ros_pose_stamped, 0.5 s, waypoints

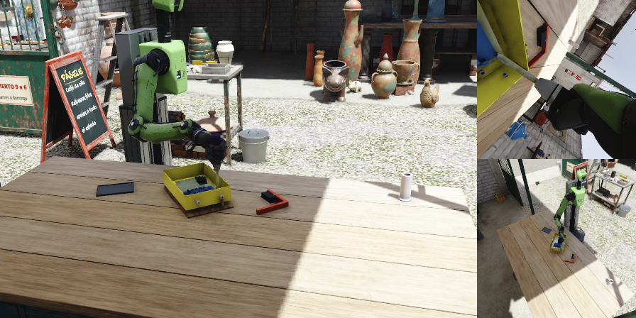R 638 -574 961, 44 -89 -12, 88 46 -12, 0, tips 36 62 103, 20 35 71, 5 34 71, -9 30 66. Base. Camera 1462 -1962 1590, -43 82 -37, 89 45 -3
pose: {position: {x: 0.6385, y: -0.5745, z: 0.9607}, orientation: {x: 0.355, y: 0.660, z: -0.381, w: 0.542}}
gripper: {position: 0.0000}
thumb: {thumb_x: 0.0357, thumb_y: 0.0624, thumb_z: 0.1035}
index: {index_x: 0.0196, index_y: 0.0351, index_z: 0.0713}
middle: {middle_x: 0.0053, middle_y: 0.0341, middle_z: 0.0706}
ring: {ring_x: -0.0091, ring_y: 0.0301, ring_z: 0.0660}
base: {forward: 0.0000, left: 0.0000, turn_left: 0.000}

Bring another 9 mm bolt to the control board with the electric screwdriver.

pose: {position: {x: 0.6371, y: -0.5760, z: 0.9747}, orientation: {x: 0.358, y: 0.656, z: -0.388, w: 0.540}}
thumb: {thumb_x: 0.0342, thumb_y: 0.0657, thumb_z: 0.1019}
index: {index_x: 0.0216, index_y: 0.0462, index_z: 0.0564}
middle: {middle_x: 0.0063, middle_y: 0.0431, middle_z: 0.0576}
ring: {ring_x: -0.0107, ring_y: 0.0412, ring_z: 0.0530}
